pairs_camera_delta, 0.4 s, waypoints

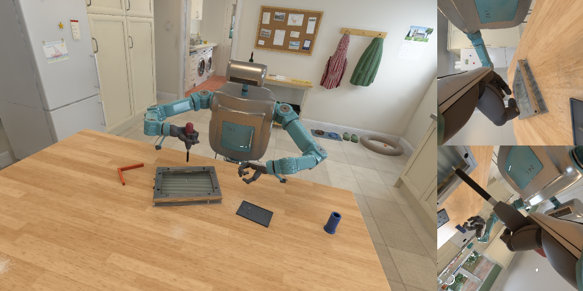R -92 -24 1003, 76 41 -51, 64 -32 70, 0, tips 36 62 103, 20 35 71, 6 34 70. L 99 153 1033, -77 63 4, 46 60 -66, 4, tips 17 -33 106, 18 -60 108, 7 -44 74. Base. Camera 1501, 10 -87 -48

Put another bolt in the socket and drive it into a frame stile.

R: position x=-81 y=+10 z=+31 rotation rx=+0.1 ry=-0.4 rz=-0.2 thumb thumb_x=-1 thumb_y=+3 thumb_z=-1 index index_x=+2 index_y=+11 index_z=-16 middle middle_x=-1 middle_y=+10 middle_z=-12 | L: position x=+28 y=+29 z=-8 rotation rx=+8.8 ry=-0.3 rz=-14.2 grip=+1 thumb thumb_x=+0 thumb_y=-1 thumb_z=+0 index index_x=+0 index_y=+0 index_z=+0 middle middle_x=+0 middle_y=+1 middle_z=-1
